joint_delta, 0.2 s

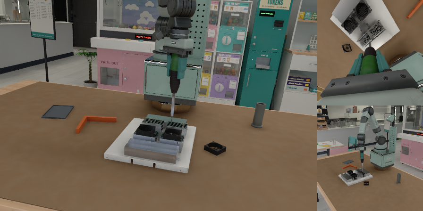R joints 25 21 44 133 -26 34 -110, 329 46 240, 0 0 -100, -52 -85 0, 37. Camera 1210 152 428, -93 -17 -33, -20 98 7

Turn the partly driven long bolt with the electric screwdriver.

R543521558498450520312463
